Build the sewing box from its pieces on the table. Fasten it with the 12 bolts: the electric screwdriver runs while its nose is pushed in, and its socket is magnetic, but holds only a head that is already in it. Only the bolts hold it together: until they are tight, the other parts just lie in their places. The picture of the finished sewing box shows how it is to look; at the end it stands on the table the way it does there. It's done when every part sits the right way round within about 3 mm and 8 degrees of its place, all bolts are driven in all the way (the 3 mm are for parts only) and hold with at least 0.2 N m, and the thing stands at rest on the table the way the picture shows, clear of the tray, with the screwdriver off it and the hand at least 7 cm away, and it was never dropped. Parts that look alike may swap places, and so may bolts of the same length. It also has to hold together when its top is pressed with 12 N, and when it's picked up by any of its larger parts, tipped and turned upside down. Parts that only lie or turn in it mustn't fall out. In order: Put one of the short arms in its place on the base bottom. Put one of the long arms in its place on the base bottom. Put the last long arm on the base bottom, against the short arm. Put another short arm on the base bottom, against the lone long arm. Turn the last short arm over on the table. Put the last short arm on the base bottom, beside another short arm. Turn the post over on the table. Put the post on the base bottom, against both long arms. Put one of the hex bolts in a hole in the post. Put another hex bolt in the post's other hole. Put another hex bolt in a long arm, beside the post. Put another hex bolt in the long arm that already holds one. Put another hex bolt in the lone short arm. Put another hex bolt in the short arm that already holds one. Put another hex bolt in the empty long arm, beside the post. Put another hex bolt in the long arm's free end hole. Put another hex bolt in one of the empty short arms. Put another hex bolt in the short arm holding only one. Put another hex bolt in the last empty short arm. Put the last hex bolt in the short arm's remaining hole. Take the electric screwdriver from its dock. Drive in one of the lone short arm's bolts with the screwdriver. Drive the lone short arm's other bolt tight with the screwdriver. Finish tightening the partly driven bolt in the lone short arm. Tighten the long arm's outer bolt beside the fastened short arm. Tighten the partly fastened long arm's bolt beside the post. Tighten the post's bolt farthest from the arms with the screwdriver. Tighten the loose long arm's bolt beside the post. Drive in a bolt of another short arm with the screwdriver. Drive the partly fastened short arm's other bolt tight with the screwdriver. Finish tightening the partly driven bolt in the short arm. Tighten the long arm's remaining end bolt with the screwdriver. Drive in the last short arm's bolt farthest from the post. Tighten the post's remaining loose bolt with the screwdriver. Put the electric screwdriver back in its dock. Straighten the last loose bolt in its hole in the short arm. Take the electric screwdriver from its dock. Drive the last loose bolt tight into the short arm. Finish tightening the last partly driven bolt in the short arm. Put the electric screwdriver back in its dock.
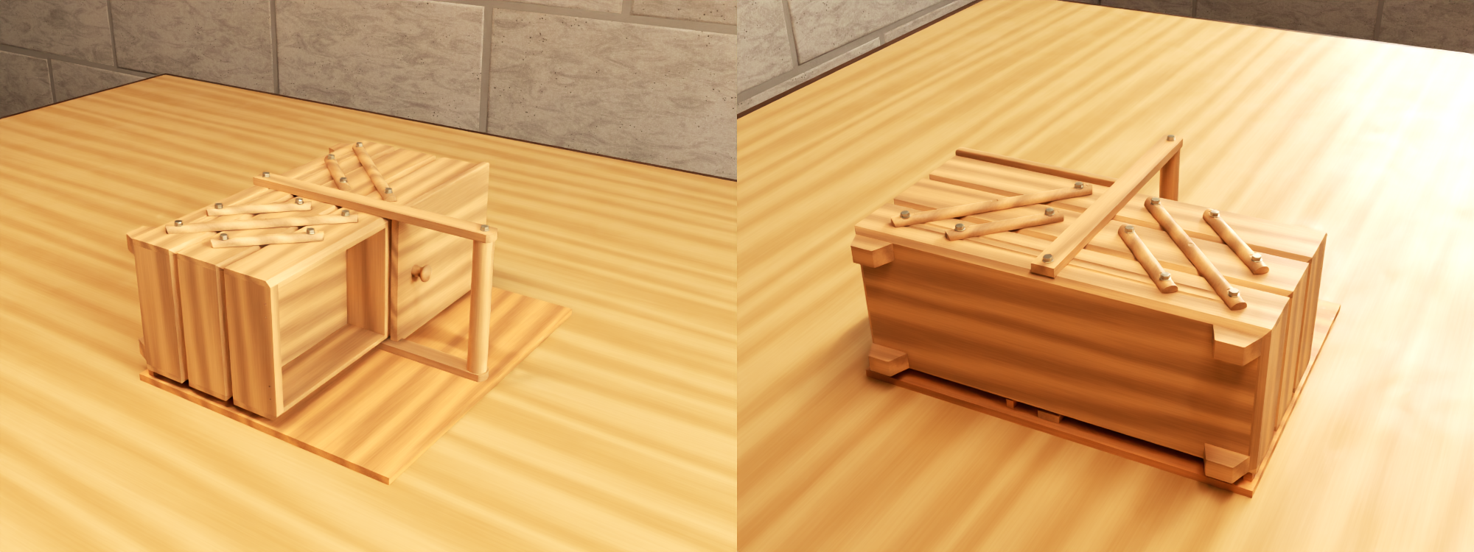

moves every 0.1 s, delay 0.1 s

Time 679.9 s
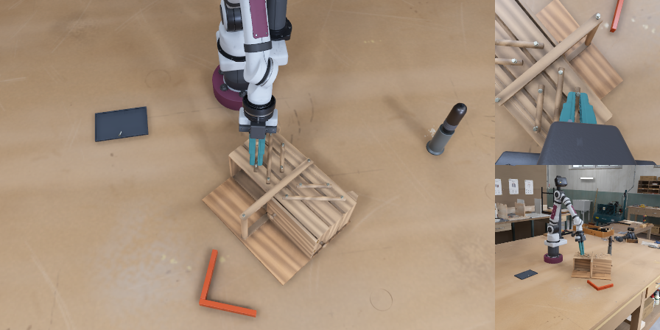C560 R506736386496596472400498505006

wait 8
R500501500
R500502500
R500503500
hold
R500502500
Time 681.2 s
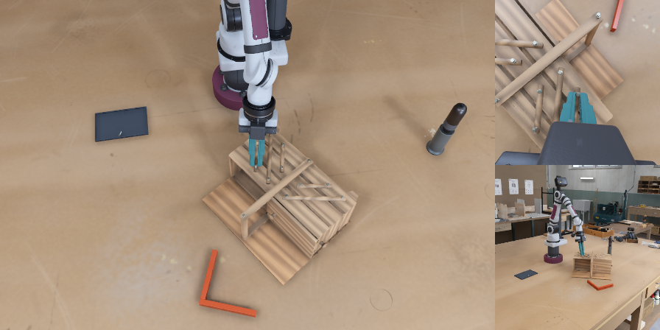C560 R506737386496596472400498505006

R500502500
R500502500
hold
R500501500
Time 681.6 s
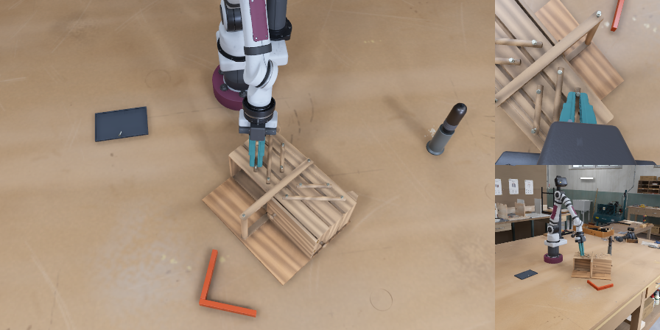C560 R506738386496596472400498505006

hold
hold
hold
hold
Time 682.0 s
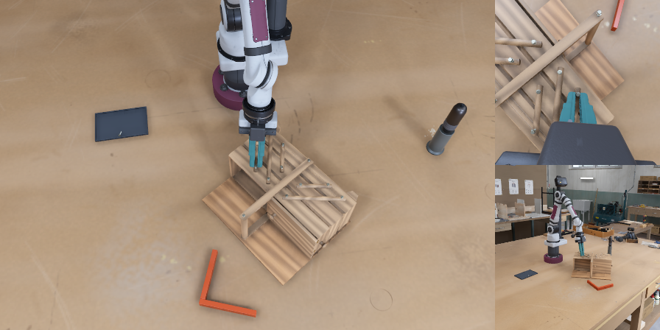C560 R506738386496596472400498505006

hold
hold
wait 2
R500500500500500500506
hold
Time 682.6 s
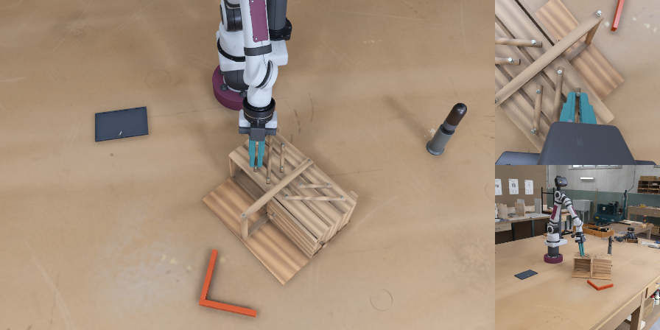C560 R506738386496596472400498505006

hold
hold
hold
hold
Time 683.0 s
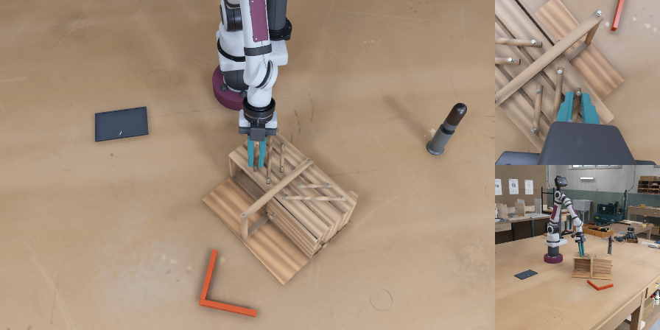C560 R506738386496596472400498505012

hold
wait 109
R500496500
R500490500
R493487501
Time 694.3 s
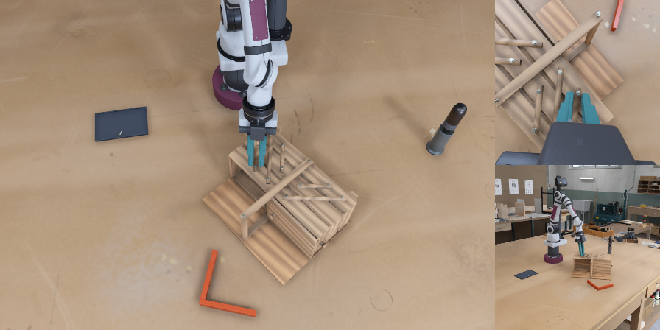C560 R506736386496596472400498505012

R483486502501501500500
R470489504503501500500
R457495506504502500500
R450500509504502500500
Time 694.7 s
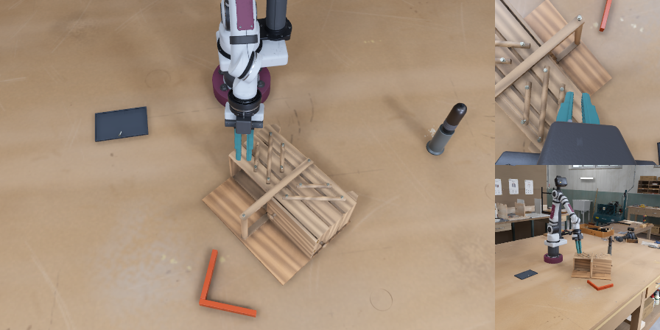C560 R496732388497597475400499506012

R448501512504502500500
R448501515504503501500
R450501517504503501500
R450500519504502501500
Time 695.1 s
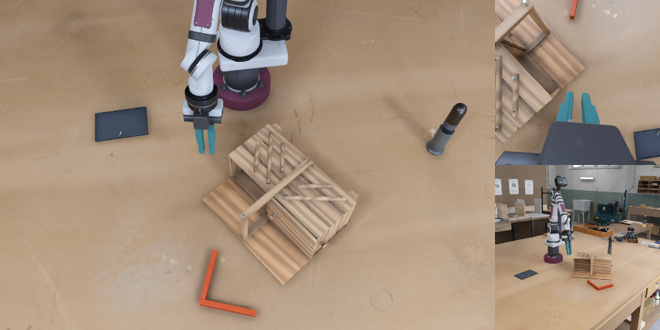C560 R472732394499598480400501509012

R449500520504502502500
R450501521504503502500
R451502523505503501500
R452505524505502501500
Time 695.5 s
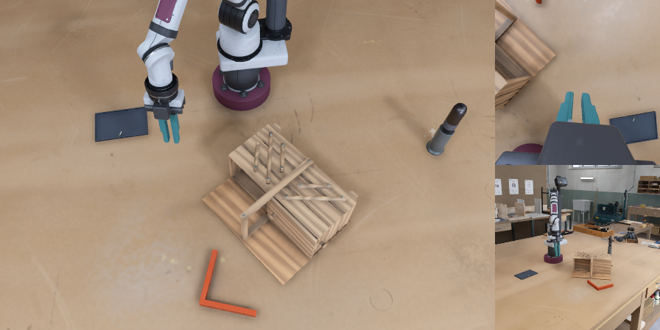C560 R451732402499599485401501512012

R453509525505502501500
R455514525505503501500
R458519525505503501500
R461526525505502501500
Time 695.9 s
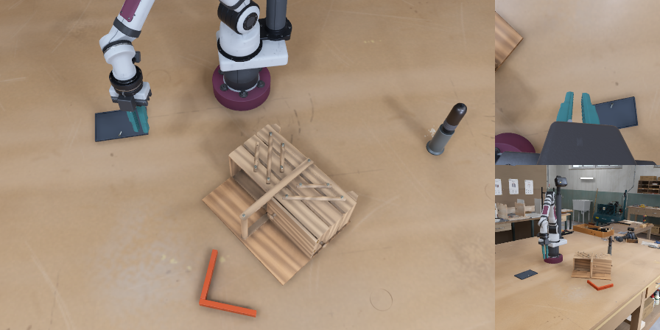C560 R432737413500600491401501516012

R464532526505502501500
R468535525505503501500
R471537524504503501500
R475537522504502501500
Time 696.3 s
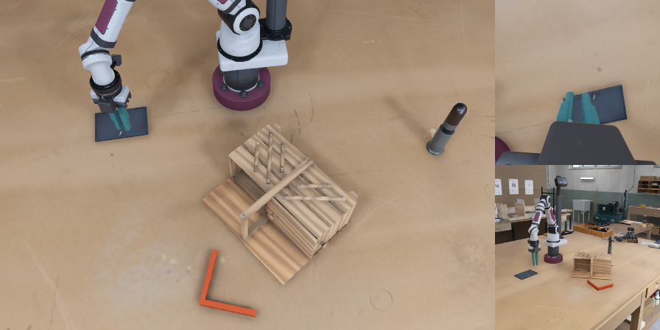C560 R418752423500600497402501519012

R479535519503501501500
R485530513502501501500
R492525506
R497517502501500501500
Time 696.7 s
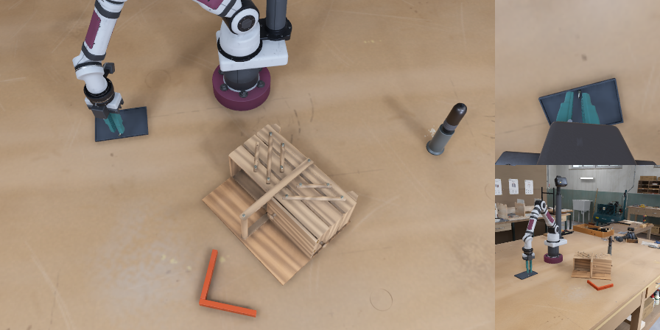C560 R411765429501600499402501520012

hold
R500502500
hold
R500500500
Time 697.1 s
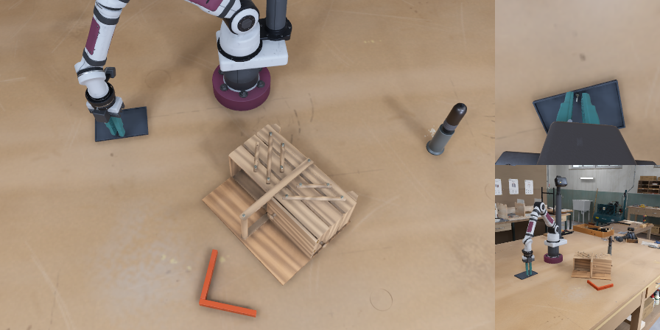C560 R411767429500600500402500520012

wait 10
R500501500
R500504500
R500506500
R500506501
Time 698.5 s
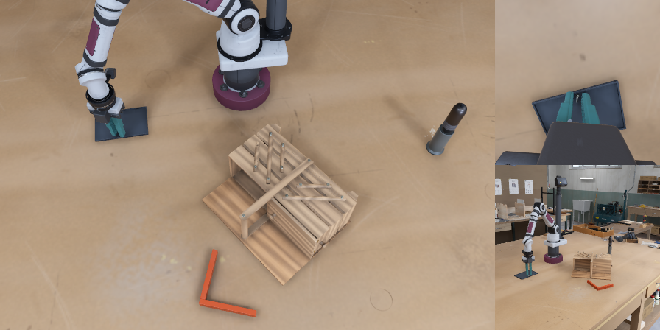C560 R411768429500600500402500520012

R499504501
hold
R500501500
R500501500500500500497
hold
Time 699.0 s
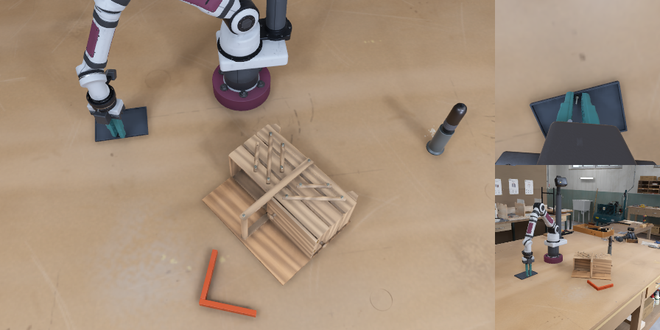C560 R411770429500600500402500520012

R500501500500500500497
R500501500500500500497
hold
hold
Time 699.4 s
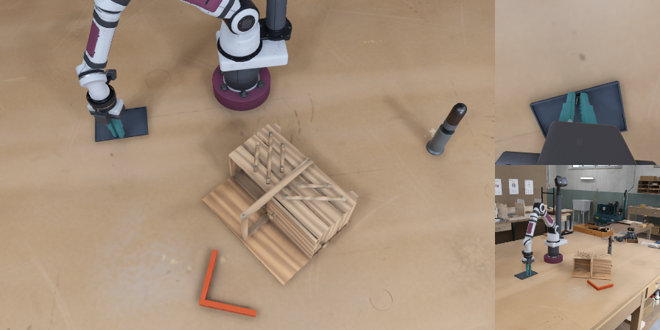C560 R411770429500600500402500520006

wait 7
R500501501
R500500504
R500500508
R499501509
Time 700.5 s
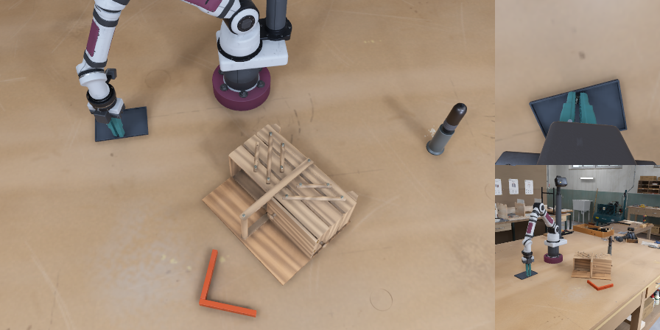C560 R411769430500600500402500520006

R499501507
R499501504
hold
R500501501
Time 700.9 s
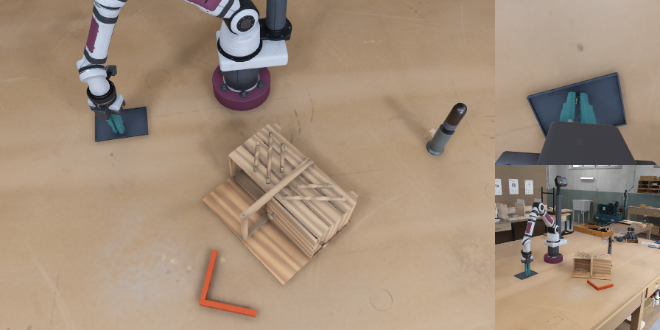C560 R411769433500600500402500521006

R500501501500500500514
R500501500500500500507
hold
hold
hold
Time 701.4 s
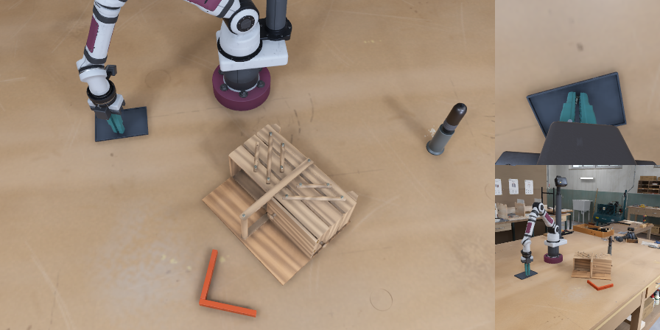C560 R411769433500600500402500521006

R500501500
hold
hold
hold
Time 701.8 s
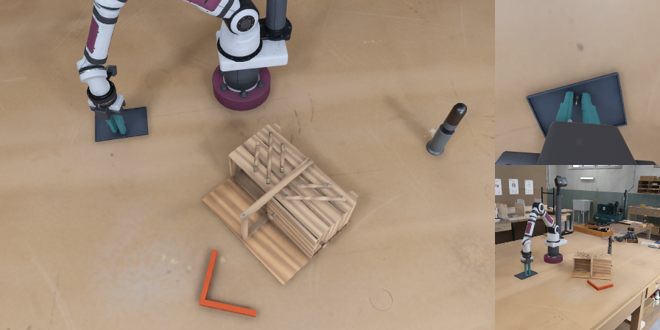C560 R411770433500600500402500521013

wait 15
R500499500
R500494500
R500489500501500500500
R501486500504500499500
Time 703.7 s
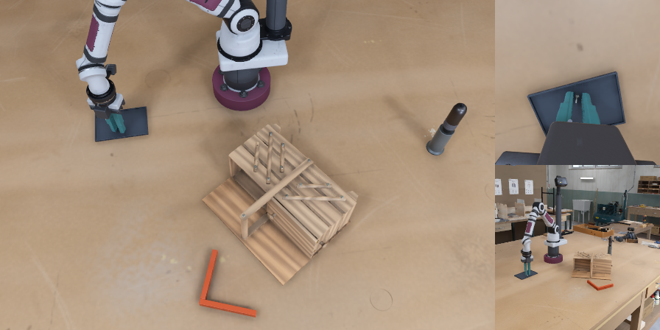C560 R411768433500600500402500520013

R500486500508500498500
R500492500512500497500
R501498501516500496500
R500500502517500496500
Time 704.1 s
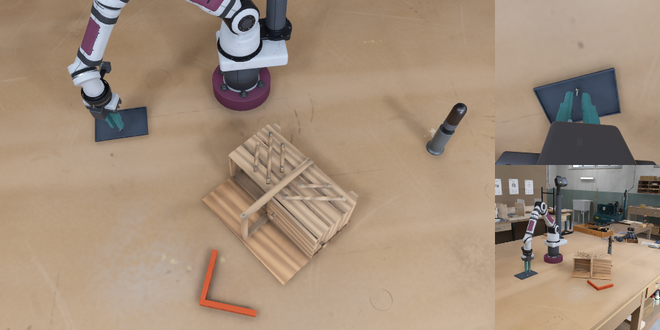C560 R411763433504598517402500520013

R500500502517500497500
R500499501518500497500
R500499501518500497500
R500499501517500497500
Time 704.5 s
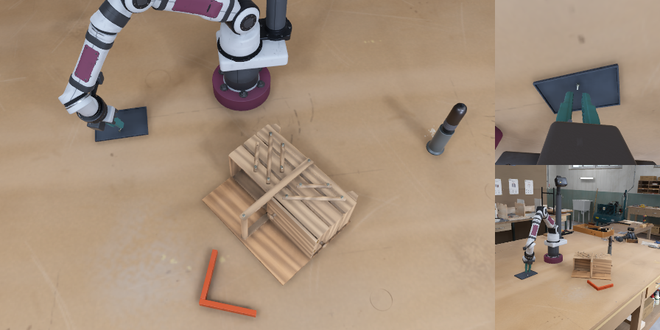C560 R411763434509590543402500520013

R500499501517500496500
R500499501518500496500
R500498500518500496500
R500498500518500496500
